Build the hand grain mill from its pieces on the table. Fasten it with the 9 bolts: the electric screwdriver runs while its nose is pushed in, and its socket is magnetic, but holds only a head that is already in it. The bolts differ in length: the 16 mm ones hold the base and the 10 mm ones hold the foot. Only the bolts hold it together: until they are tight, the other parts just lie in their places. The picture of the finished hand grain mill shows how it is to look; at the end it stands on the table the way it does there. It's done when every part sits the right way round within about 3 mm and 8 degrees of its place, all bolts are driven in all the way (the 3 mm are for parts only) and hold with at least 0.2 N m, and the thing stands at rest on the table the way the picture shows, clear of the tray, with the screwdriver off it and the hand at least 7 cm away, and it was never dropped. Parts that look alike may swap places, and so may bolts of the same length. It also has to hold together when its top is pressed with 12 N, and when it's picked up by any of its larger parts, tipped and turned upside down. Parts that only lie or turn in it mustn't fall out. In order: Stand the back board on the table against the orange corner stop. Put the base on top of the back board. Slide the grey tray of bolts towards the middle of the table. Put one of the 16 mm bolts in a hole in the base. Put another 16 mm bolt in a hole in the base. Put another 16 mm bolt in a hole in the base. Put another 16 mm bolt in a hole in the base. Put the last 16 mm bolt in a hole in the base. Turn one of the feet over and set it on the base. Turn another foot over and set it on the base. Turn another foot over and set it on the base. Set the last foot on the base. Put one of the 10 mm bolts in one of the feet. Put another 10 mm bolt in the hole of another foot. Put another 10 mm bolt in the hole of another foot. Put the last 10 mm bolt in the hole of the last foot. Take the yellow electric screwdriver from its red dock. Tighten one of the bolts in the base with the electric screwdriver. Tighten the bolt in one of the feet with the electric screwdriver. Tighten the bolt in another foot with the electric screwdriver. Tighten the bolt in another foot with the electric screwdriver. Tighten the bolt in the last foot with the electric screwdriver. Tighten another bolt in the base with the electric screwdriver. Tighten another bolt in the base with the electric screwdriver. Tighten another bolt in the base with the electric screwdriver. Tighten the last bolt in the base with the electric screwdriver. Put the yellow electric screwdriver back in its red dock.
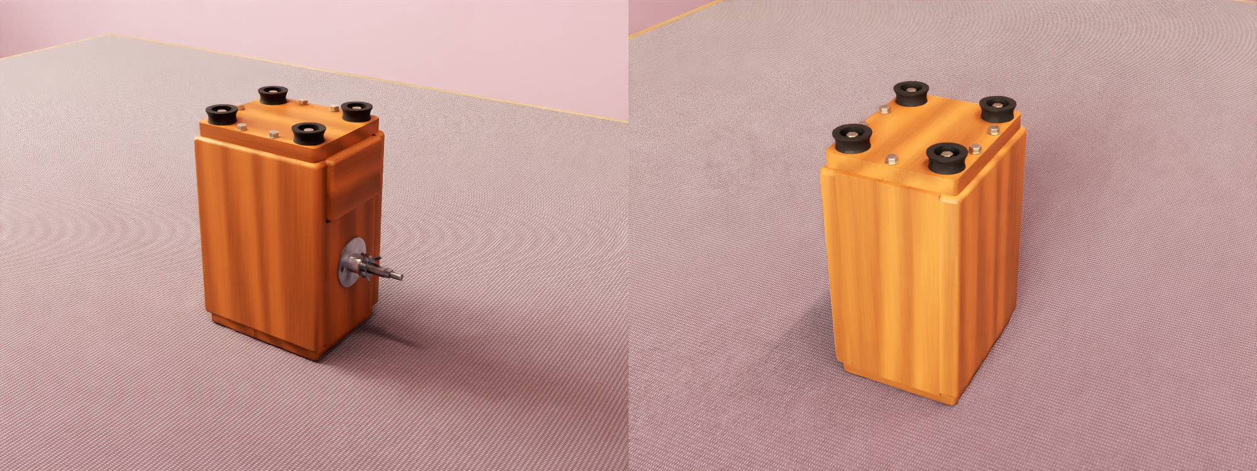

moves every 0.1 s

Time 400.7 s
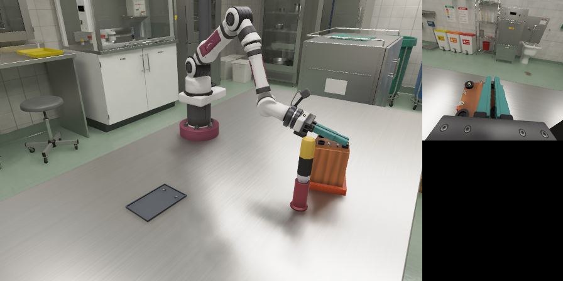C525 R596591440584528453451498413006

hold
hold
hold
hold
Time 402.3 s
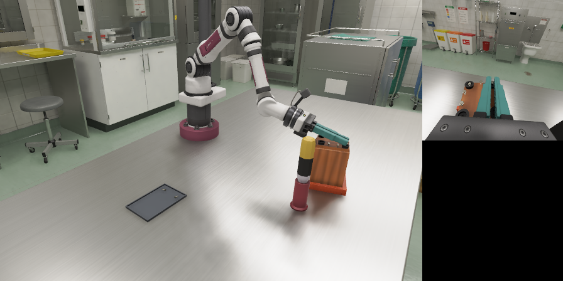C525 R596591440584528453451498413006

R500500501498500500500
hold
R500500500499500500515
R500500500500500500505
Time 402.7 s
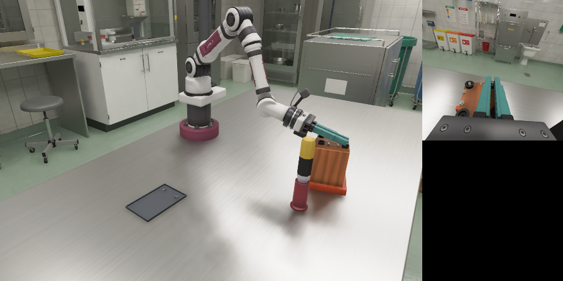C525 R596591440584527452451496413014

hold
hold
hold
hold
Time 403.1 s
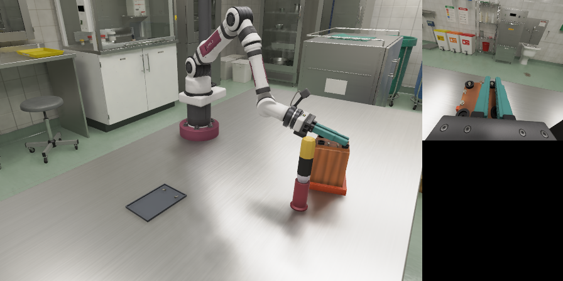C525 R596591440584527452451496413011

hold
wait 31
R500499500
R499496501
R497493502
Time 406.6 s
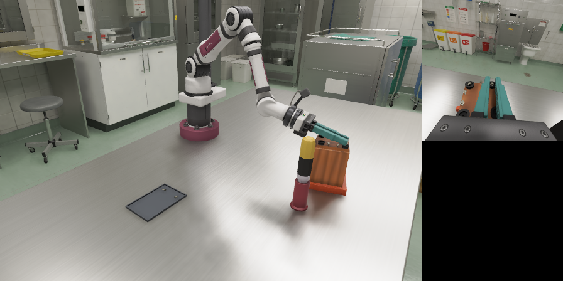C525 R596590440584527452451496413011

R494491503
R491490502501500501500
R487492500502500503500
R479494498503500505500
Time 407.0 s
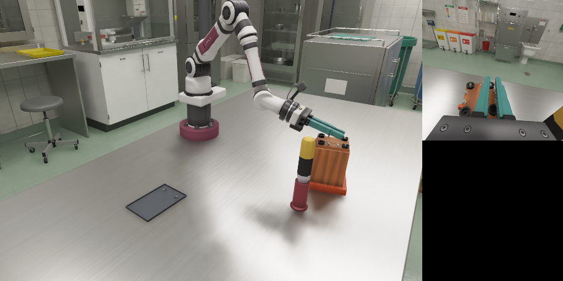C525 R592587441583529452451496413011

R468496497504500508500
R458497496506500511500
R450499496508500513500
R446501497509501514500
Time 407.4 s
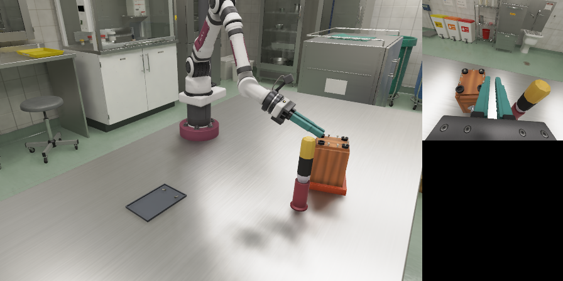C525 R575585440578545456452497412011

R445506496509501515500
R445511496509500516500
R445515497509500516500
R446518499509501515500
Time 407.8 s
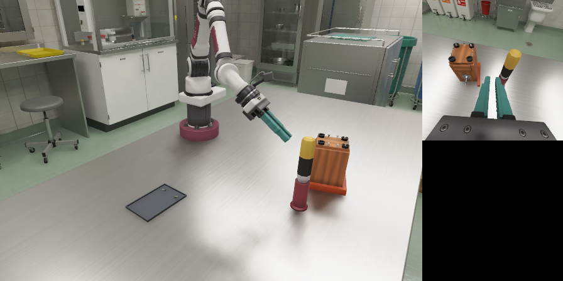C525 R551589439566566463452498412011

R447519498508501515500
R448520498509500516500
R447521499509500516500
R446522499509501516500
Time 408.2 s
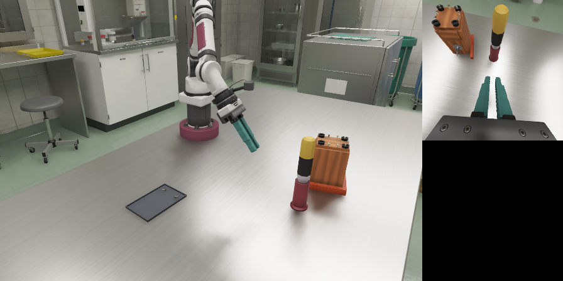C525 R528598438550582472452498412011

R446522500509501516500
R447522501508500515500
R446522501508500515500
R445523500509500516500
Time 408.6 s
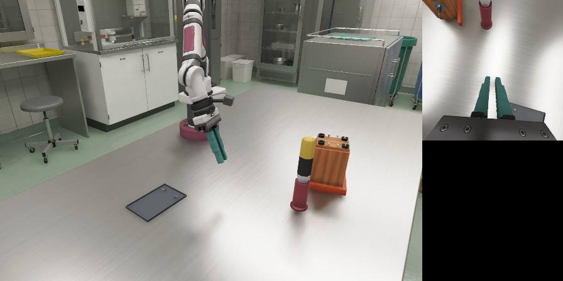C525 R505607438531593482452499412011

R446524499509500516500
R448524499508500516500
R449524500508500516500
R451522501508501515500
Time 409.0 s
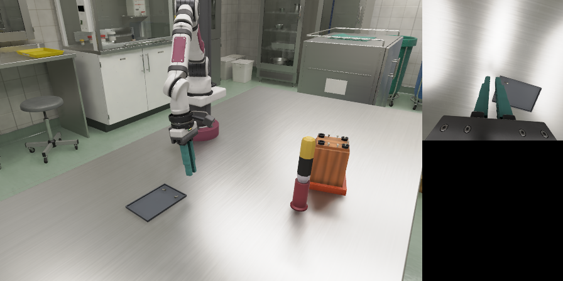C525 R482617438510599495453500412011

R457519500507500513500
R465516499505500511500
R477513500503500508500
R488512500502500505500
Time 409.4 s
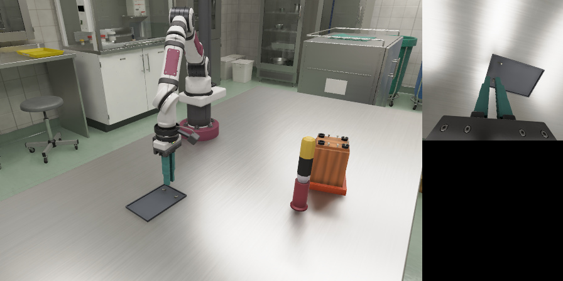C525 R467624438496600503452501412011

R495511500
R498510500
R499508501
R500505501
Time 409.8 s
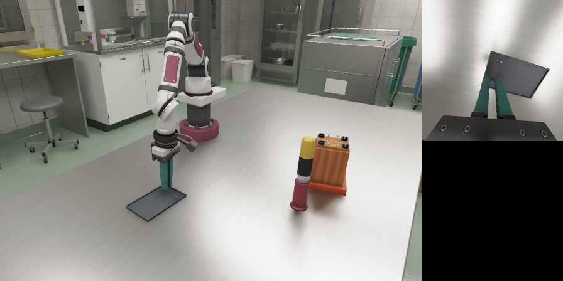C525 R466628438494600504452500412011

hold
R500501500
hold
hold
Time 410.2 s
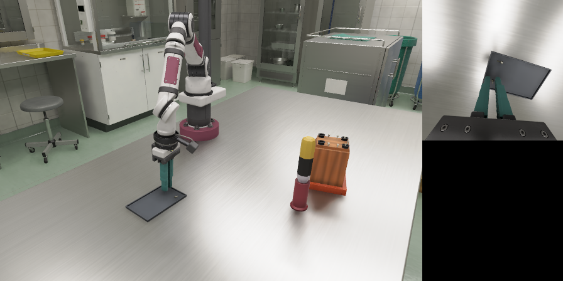C525 R466629439494600504452500412011

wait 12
R500501500
R499503500
R499504500
R500504500
